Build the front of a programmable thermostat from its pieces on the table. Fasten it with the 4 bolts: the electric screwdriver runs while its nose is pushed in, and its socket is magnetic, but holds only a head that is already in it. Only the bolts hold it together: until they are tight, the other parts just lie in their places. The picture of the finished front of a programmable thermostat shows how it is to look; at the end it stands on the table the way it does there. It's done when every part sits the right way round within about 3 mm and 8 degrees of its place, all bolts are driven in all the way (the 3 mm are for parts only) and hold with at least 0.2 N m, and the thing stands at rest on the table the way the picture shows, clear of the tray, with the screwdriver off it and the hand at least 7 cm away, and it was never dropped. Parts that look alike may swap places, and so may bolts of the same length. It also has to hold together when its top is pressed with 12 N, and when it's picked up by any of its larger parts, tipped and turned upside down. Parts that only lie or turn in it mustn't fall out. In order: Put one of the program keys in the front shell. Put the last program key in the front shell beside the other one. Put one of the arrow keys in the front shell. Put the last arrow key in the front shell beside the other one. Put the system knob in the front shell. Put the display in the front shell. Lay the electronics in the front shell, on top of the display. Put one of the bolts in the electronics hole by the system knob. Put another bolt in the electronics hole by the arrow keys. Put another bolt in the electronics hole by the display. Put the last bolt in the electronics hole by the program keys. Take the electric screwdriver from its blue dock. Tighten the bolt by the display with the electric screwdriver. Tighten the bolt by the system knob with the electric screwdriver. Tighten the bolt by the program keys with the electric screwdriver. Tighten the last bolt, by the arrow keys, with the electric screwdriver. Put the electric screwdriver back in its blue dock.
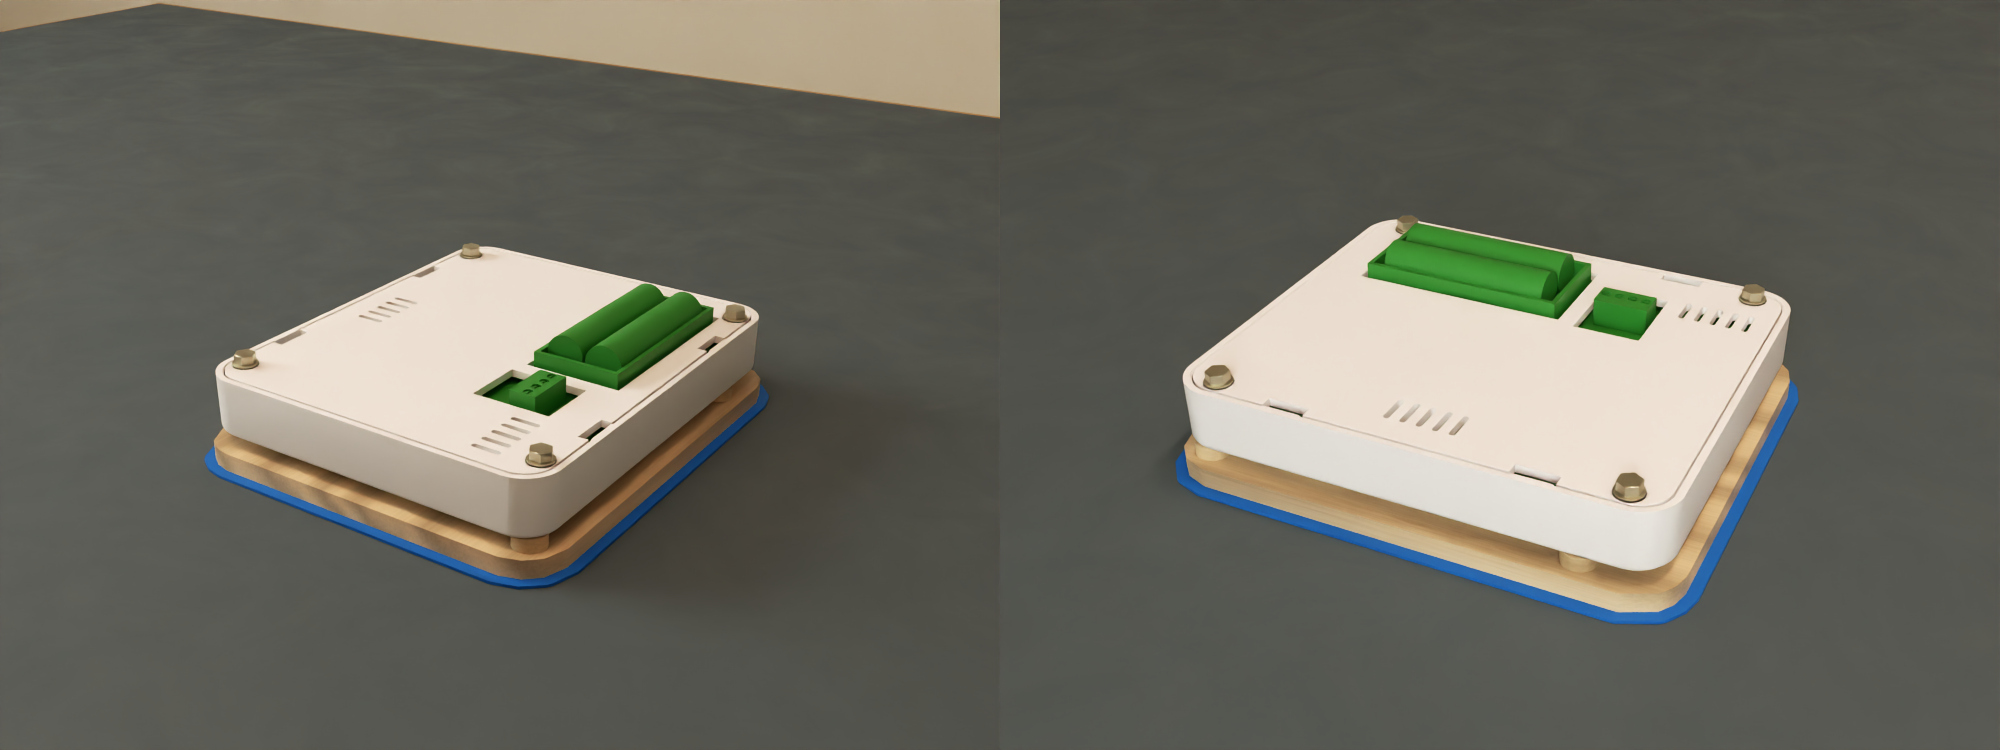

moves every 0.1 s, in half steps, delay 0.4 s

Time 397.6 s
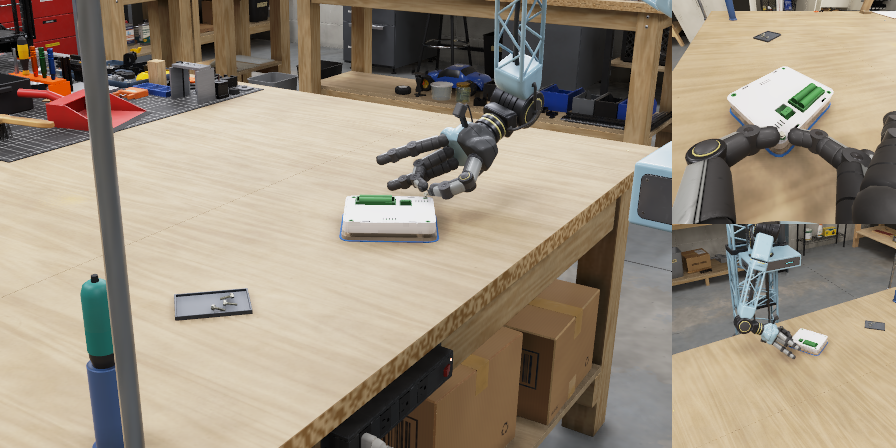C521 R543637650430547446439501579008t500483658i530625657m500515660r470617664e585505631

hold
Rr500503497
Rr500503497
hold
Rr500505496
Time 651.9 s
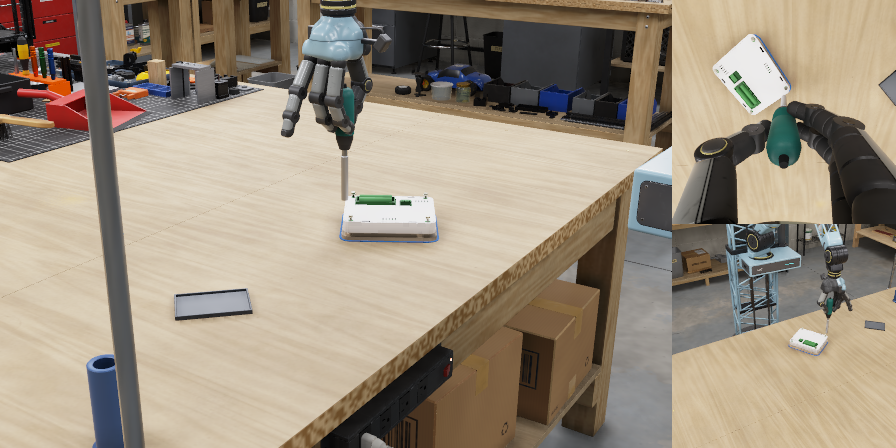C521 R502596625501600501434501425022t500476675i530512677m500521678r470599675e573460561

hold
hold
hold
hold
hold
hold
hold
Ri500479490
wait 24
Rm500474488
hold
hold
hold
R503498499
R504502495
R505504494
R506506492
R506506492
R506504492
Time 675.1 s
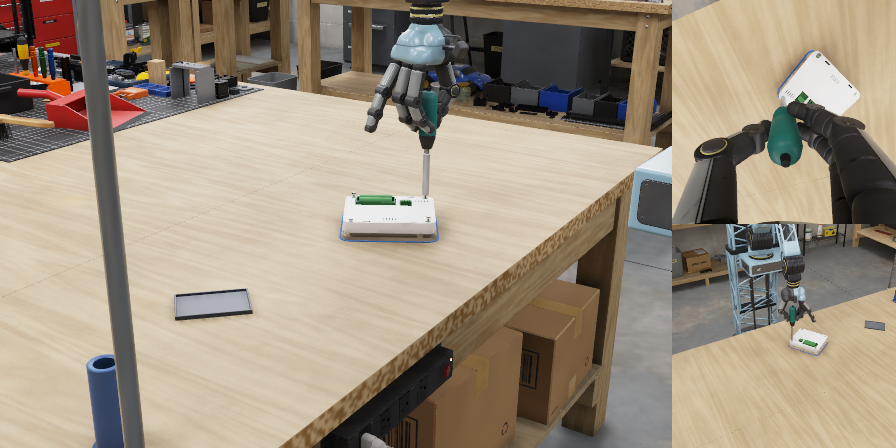C521 R541603651500600497416499446022t500476674i530512677m500522677r470599675e599455591

R501506498
R501508498m500475489
hold
hold
R501508498
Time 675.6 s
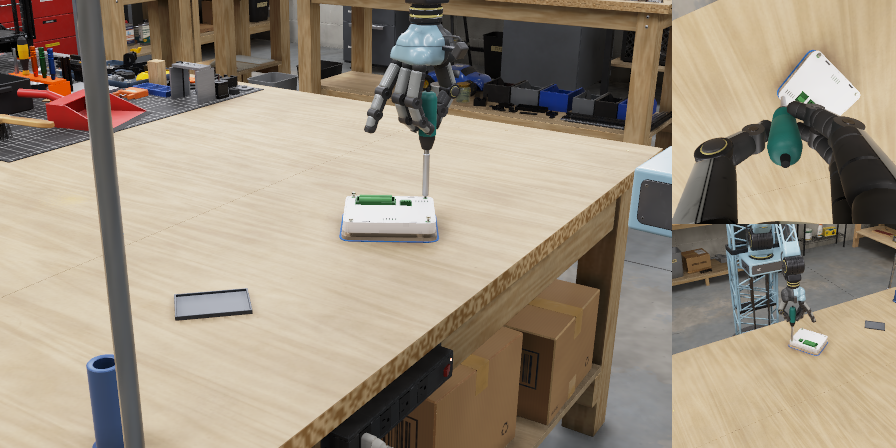C521 R541604651500600497416499446022t500476674i530512677m500522677r470599675e599456591

hold
hold
hold
R503508499
hold
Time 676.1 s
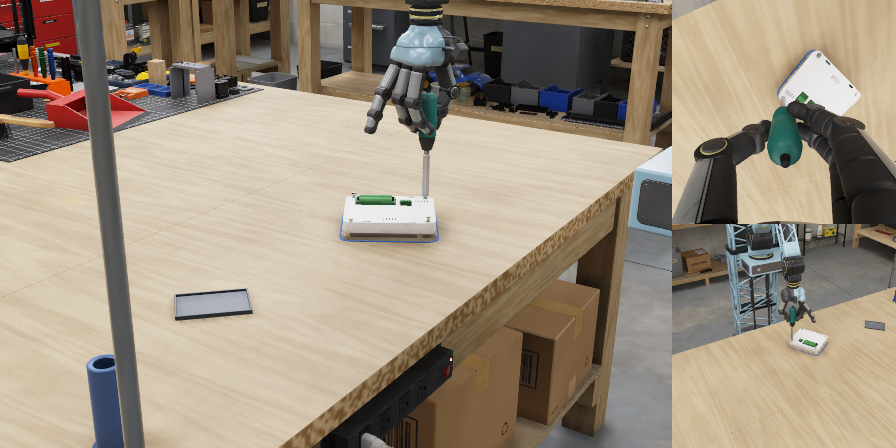C521 R541604651500600497416499446022t500476674i530512677m500521677r470599675e598456591

R501508498
hold
hold
R500508500
hold
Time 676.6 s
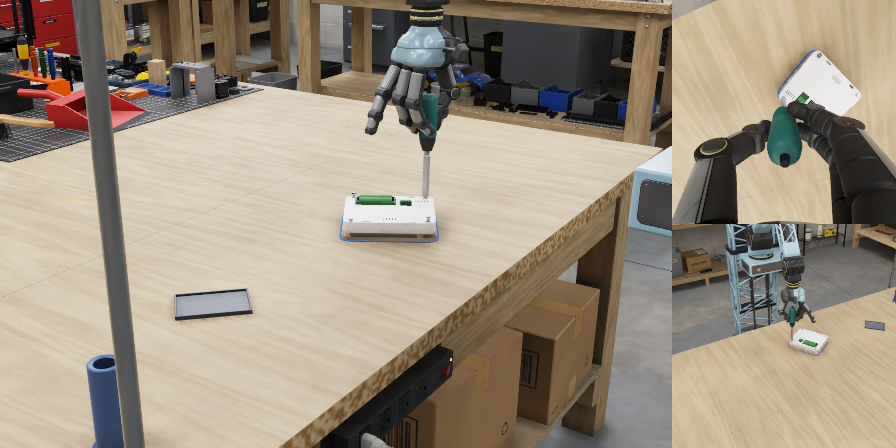C521 R541604651500600497416499446022t500476674i530512677m500521677r470599675e598456592

hold
R501508498
hold
R501508498
R501508498
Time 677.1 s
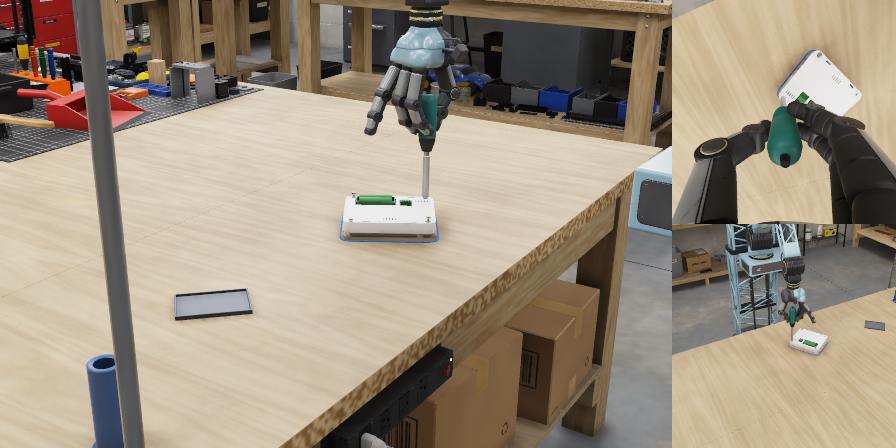C521 R541605652500600497416499446022t500476674i530512677m500521677r470599675e598456592

hold
R501508498
hold
R501508498
R501508498
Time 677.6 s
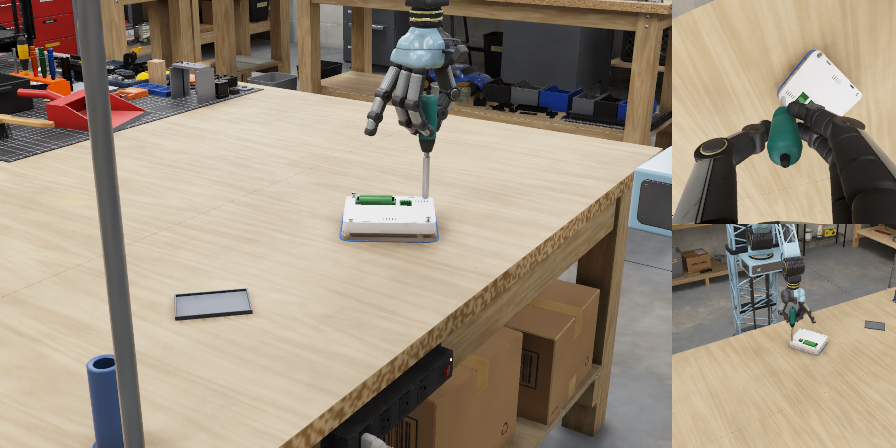C521 R541605651500600497416499446022t500476674i530512677m500521677r470599675e598456592

hold
R501510498
hold
R501508498
hold
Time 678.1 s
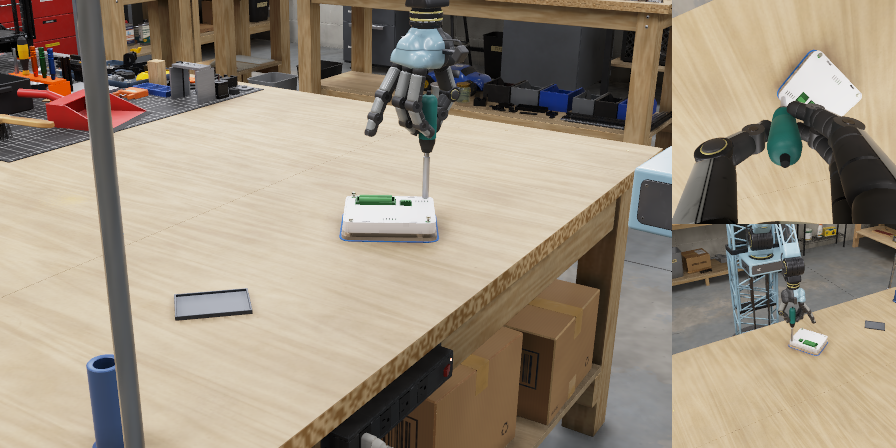C521 R541605651500600497416499445022t500476674i530512677m500521677r470599675e598456592

hold
hold
hold
hold
Re552508553
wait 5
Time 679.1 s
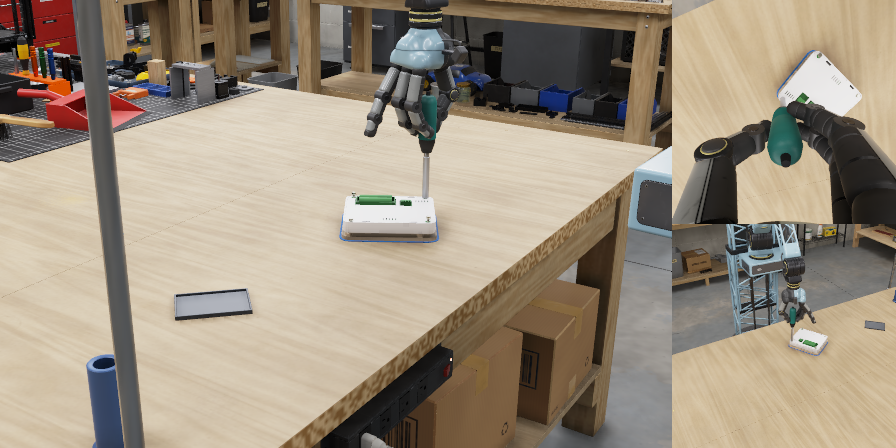C521 R541605651501600497416499445022t500476674i530512677m500521677r470599675e600456594

hold
hold
hold
hold
hold
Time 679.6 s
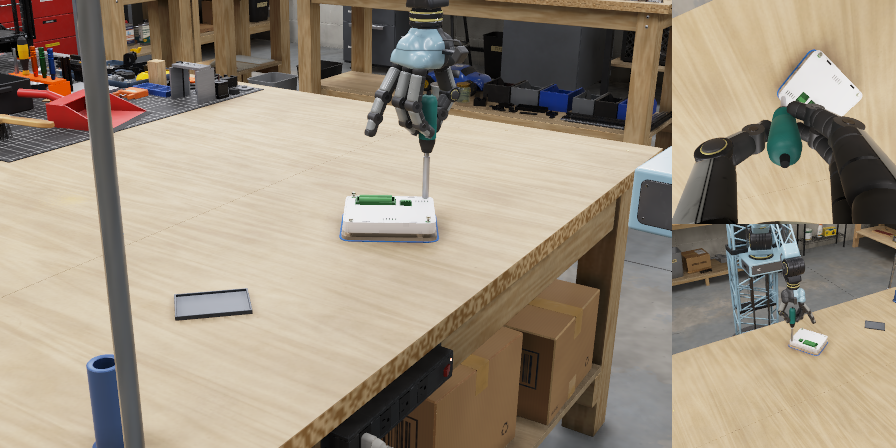C521 R541605652500600497416499446022t500476674i530512677m500521677r470599675e605457598

hold
hold
hold
hold
hold
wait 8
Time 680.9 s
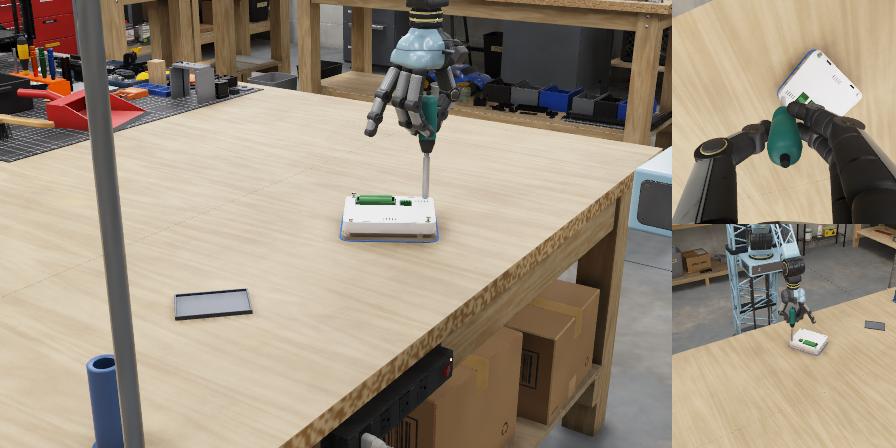C521 R541605651500600497416499446022t500476674i530512677m500521677r470599675e605457598

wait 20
Rm500475489
R501506498
R501502498
R501498498
R500490500
R496480500
R487468500499498502500
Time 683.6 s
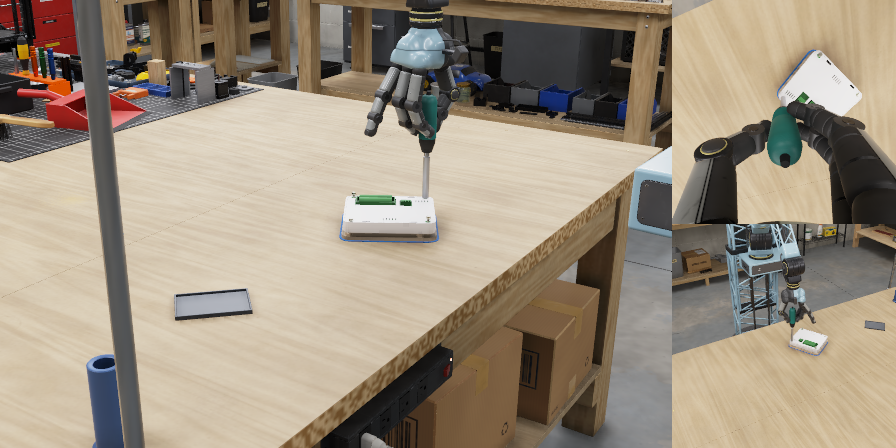C521 R541605651500600497416499446022t500476674i530512677m500521677r470599675e605457598

R471456502499496502500
R452458504500494500500
R429468504500492500500
R413476506500492500500
R404488508500490500500
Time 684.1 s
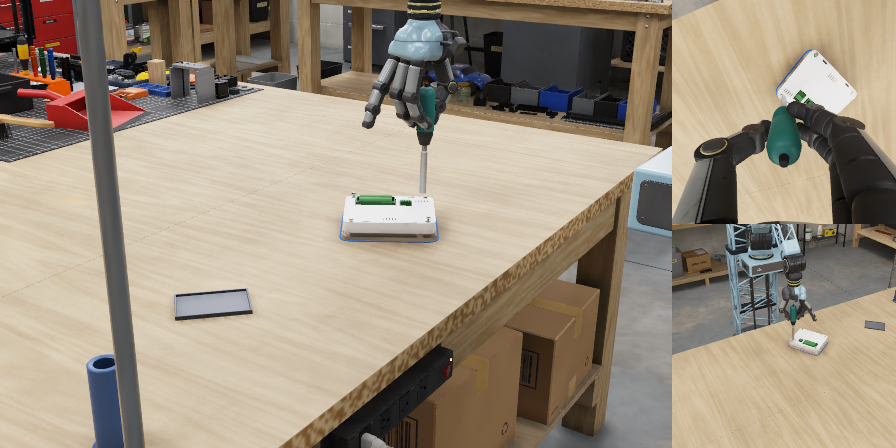C521 R539600651500600497417498445022t500476675i530512677m500521677r470599675e606456597

R401498509500490500500
R411506507500492500500
R429508506500494500500
R452508504
R470506503501496503500
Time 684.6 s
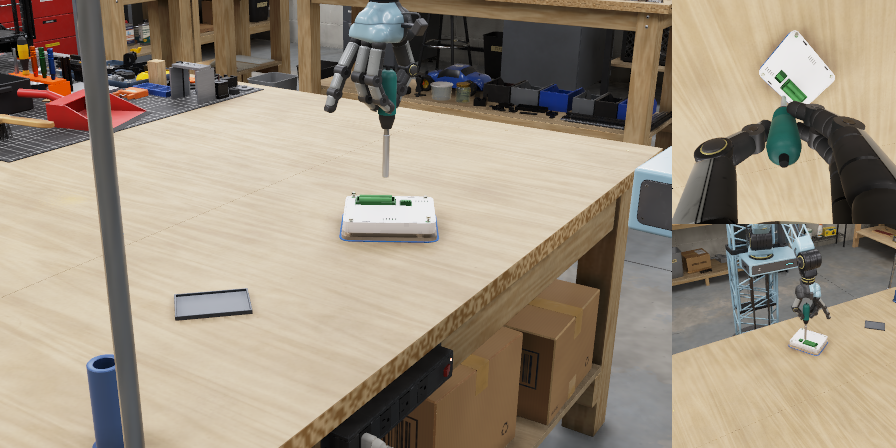C521 R519594653500600497421498439022t500476675i530512677m500521677r470599675e599460598

R488502501
hold
R500498500
hold
hold
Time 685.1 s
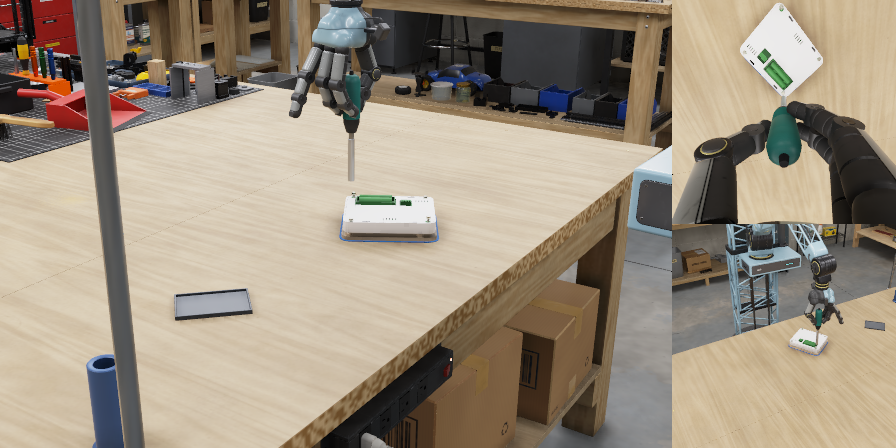C521 R505596655500600497424498435022t500476675i530512677m500521677r470599675e589468602

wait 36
R504504497501500498500
R507510494
R508516493
R510518494501500498500
R506514496
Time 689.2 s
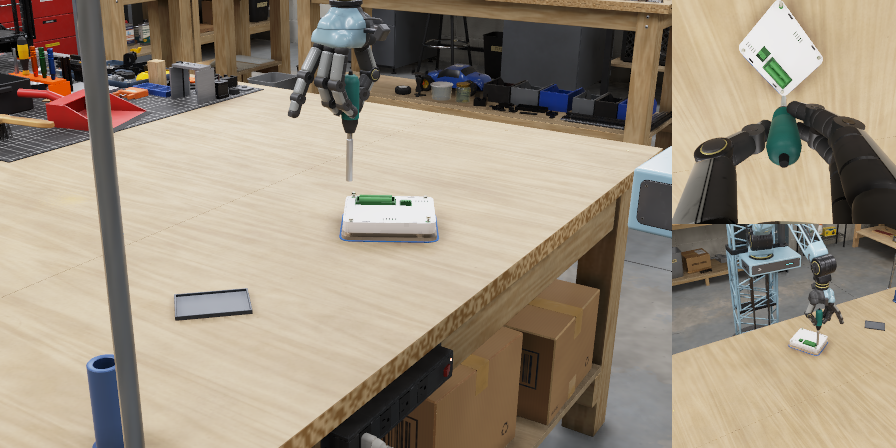C521 R505596655500600497424498435022t500476675i530512677m500521677r470599675e589468602

R502510496
hold
hold
hold
hold
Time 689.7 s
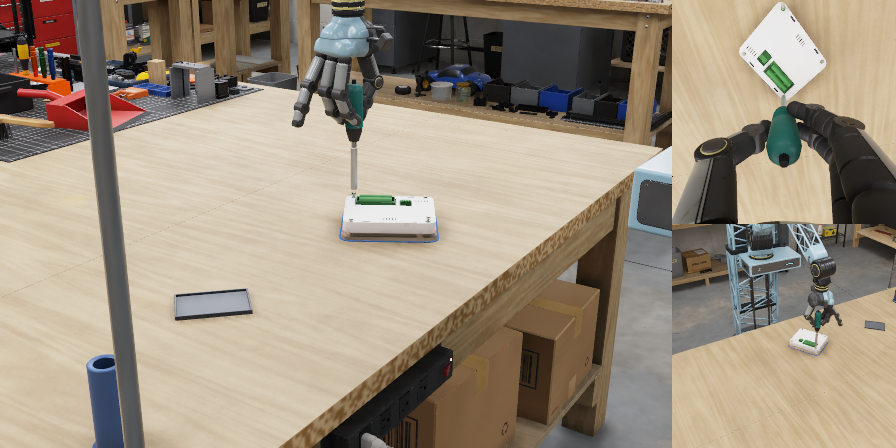C521 R507600653501600498424500435022t500476675i530512677m500521677r470599675e588469602

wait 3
R500504500
R500508500
R500512500
R500510500
R502510501
R500512500
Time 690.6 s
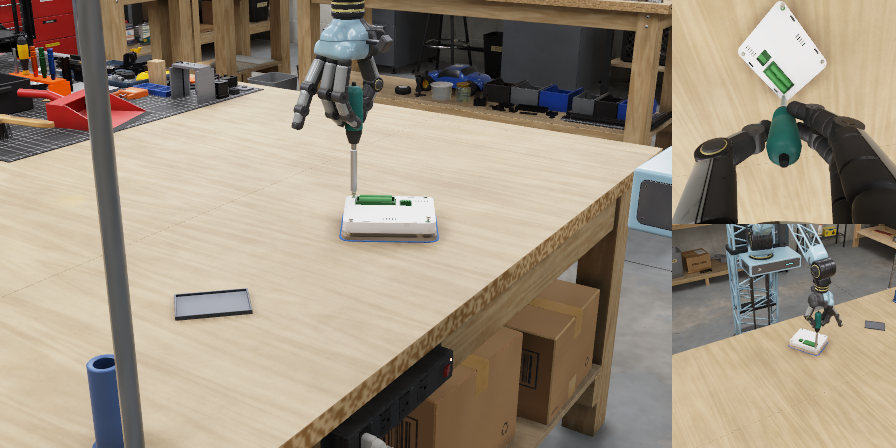C521 R507601653501600498424500435022t500476675i530512677m500521677r470599675e588469602

hold
Ri500479490
R503508499
hold
R501510498
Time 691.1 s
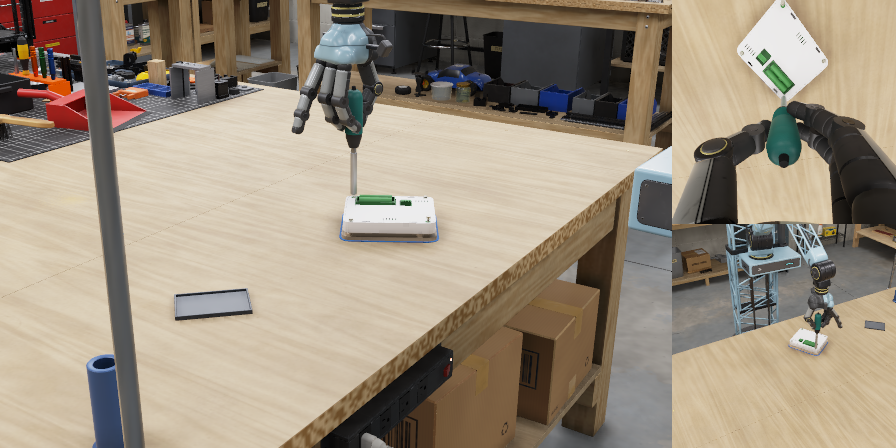C521 R506603653501600498424500435022t500476675i530512677m500521677r470599675e587470602

hold
hold
R502508501
R502510501
hold
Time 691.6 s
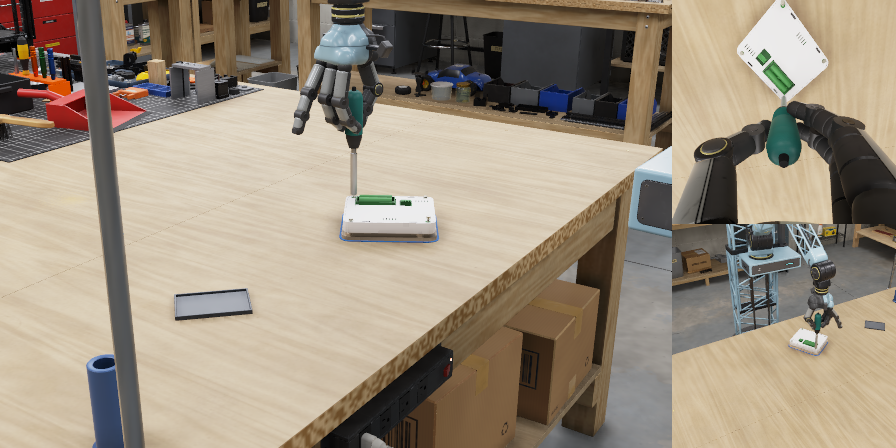C521 R507603653501600498424500435022t500476675i530512677m500521677r470599675e587470602

hold
R501508498
R501510498
hold
hold
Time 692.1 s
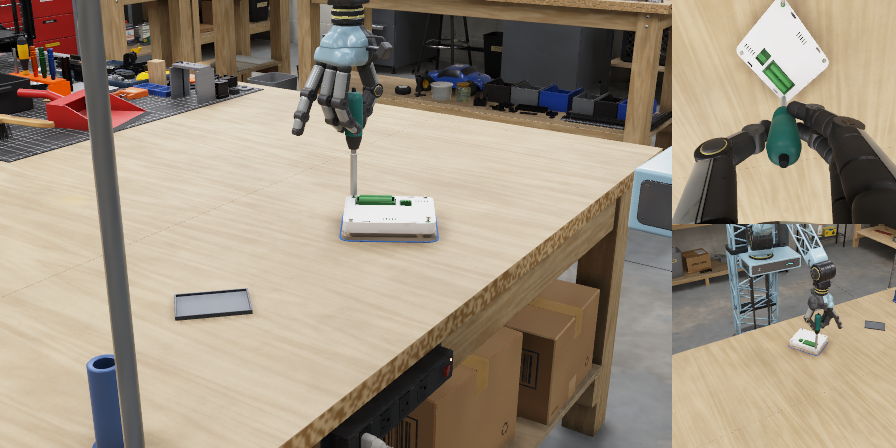C521 R506604653501600498424500435022t500476675i530512677m500521677r470599675e587471603

hold
R501510498
hold
hold
R502510501
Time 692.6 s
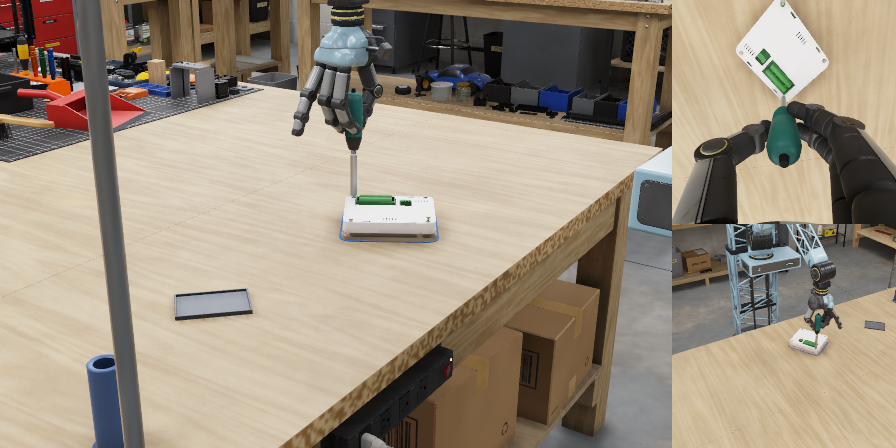C521 R506604653501600498424500435022t500476675i530512677m500521677r470599675e587471603

hold
hold
R501510498
hold
hold
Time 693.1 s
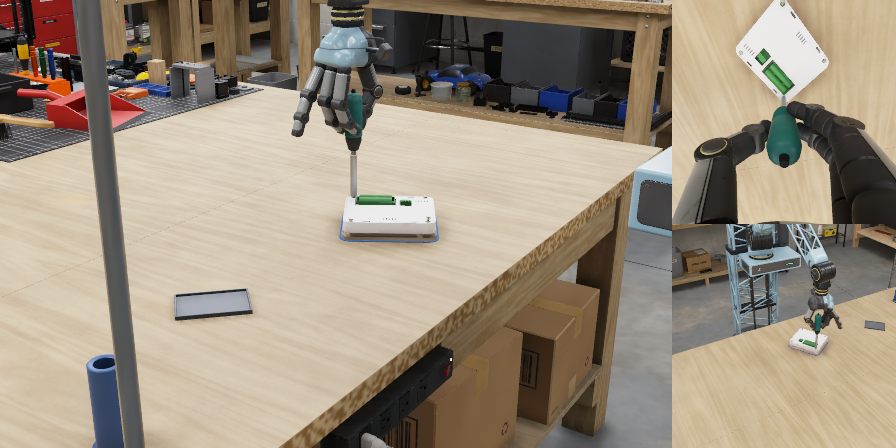C521 R506605653501600498424500435022t500476675i530512677m500521677r470599675e586471603

hold
hold
R501510498
hold
hold
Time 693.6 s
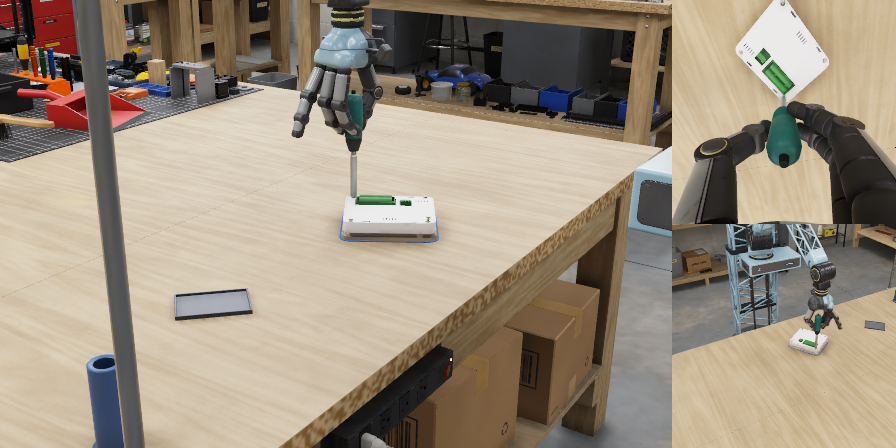C521 R506605653501600498424500435022t500476675i530512677m500521677r470599675e586471603

R503510499
hold
hold
hold
R501510498
